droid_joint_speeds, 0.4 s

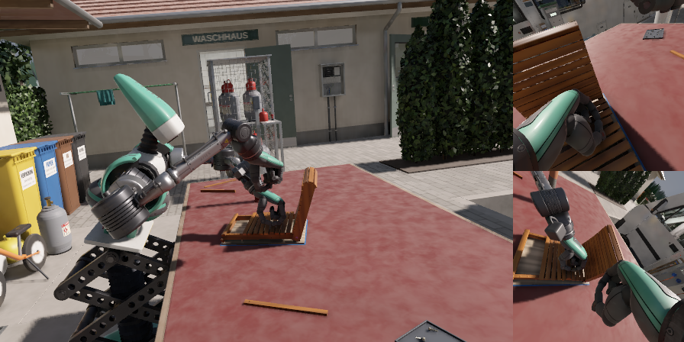R joints 153 89 -106 110 111 -79 -15, 491 -344 193, 0 0 -100, 77 64 0, 0, tips 17 40 106, 19 49 107, 7 44 66, -10 41 59, -21 40 53. L joints 105 3 -86 90 56 -61 80, 517 -238 44, -13 -36 -92, -94 35 0, 0, tips 18 -39 106, 19 -52 107, 7 -44 68, -10 -41 61, -21 -40 55. Torso joints 94. Base. Camera 355 -1294 481, 12 97 -22, 99 -14 -9

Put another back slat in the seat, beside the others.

[0.00, 0.00, 0.00, 0.00, 0.00, 0.00, 0.00, 1.00, 0.000, 0.000, 0.000, 0.000, 0.000, 0.000, 0.000, 0.000, 0.000, 0.000, 0.000, 0.000, 0.000, 0.000, 0.000, 0.00, 0.00, 0.01, 0.00, 0.01, -0.01, -0.01, 0.92, -0.001, 0.013, 0.000, -0.004, -0.014, 0.000, 0.000, 0.000, 0.007, 0.000, 0.000, 0.008, 0.000, 0.001, 0.006, 0.000, 0.000, 0.000, 0.000]
